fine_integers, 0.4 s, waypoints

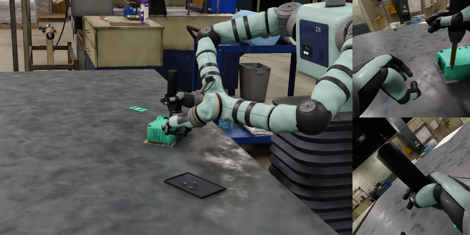R 566 -77 167, 70 72 1, 72 -70 -2, 0, tips 13 50 97, 19 38 103, 3 27 99. L 546 -5 72, -3 -58 -81, -97 20 -11, 5, tips 14 -26 90, 15 -53 91, 5 -36 62. Base. Camera 919 1482 566, -24 -93 -27, -97 24 3
56578,-7698,16651,-17415,-7186,-17477,0,1285,4952,9679,1903,3845,10257,344,2682,9856,54618,-491,7221,16505,-20901,6451,548,1433,-2629,8996,1496,-5264,9144,525,-3612,6250,0,0,0

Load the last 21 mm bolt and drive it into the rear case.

56565,-7787,18548,-17355,-7104,-17508,0,1594,6449,8776,1460,2492,9509,243,2363,9627,54682,-507,7179,16506,-20898,6443,516,1425,-2611,8999,1493,-5253,9135,523,-3621,6269,0,10,1
